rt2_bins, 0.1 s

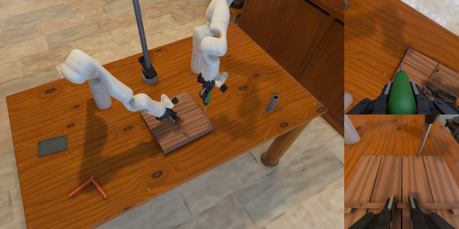R 387 -15 850, -3 64 -77, 100 5 0, 28. L 435 139 991, 1 2 -100, 50 -87 -1, 36. Camera 1078 -391 1966, -51 27 -82, 45 89 1

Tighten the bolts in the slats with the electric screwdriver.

0 128 128 128 128 128 128 172 129 128 130 128 128 128 255
